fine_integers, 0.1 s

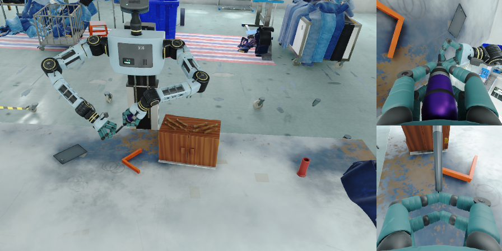R 433 -85 835, 20 74 -64, 97 -26 0, 0, tips 19 -4 108, 19 4 108, -19 5 109, -19 -5 107. L 451 -1 953, -18 -61 -77, -16 -76 63, 8, tips 19 12 130, 19 -12 130, -19 -5 128, -19 5 128. Base. Camera 1777 289 1832, -83 2 -56, -1 100 5
43267,-8494,83506,-19475,-14902,-9150,0,1858,-444,10834,1857,418,10834,-1857,548,10862,-1857,-476,10735,45052,-84,95259,24422,-2802,-1481,762,1852,1183,12955,1857,-1199,12992,-1857,-536,12797,-1857,459,12828,0,0,0

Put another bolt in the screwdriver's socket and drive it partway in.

43271,-8552,83437,-19470,-14893,-9148,0,1858,-197,10684,1857,71,10584,-1857,108,10523,-1857,-90,10507,45027,-56,95325,24440,-2815,-1500,0,1584,-1277,11412,3057,2698,9791,-1857,2355,10600,-1657,-2346,10777,-1,2,1
